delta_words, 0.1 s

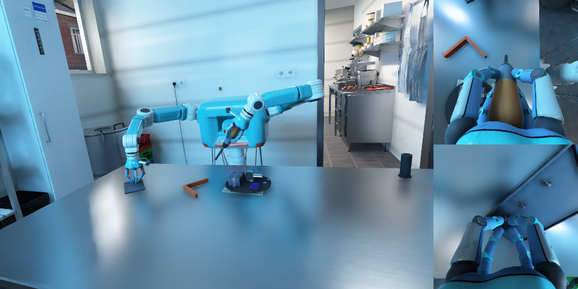R -470 468 1241, -6 100 3, -91 -5 -41, 15, tips 0 -14 123, 14 0 123, 0 15 123, -15 0 123. L 43 280 1221, -60 78 20, -36 -48 80, 27, tips 0 22 122, 19 0 122, 0 -18 122, -19 0 122. Base. Camera 483, -2 24 97, 100 9 0

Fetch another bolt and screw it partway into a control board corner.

R down 2 tipaway 0 close 7t500504501i497500501m500496500r505500500 L up 1 tipaway 0 close 15t501474484i458493460m502541463r539491468 B500500500
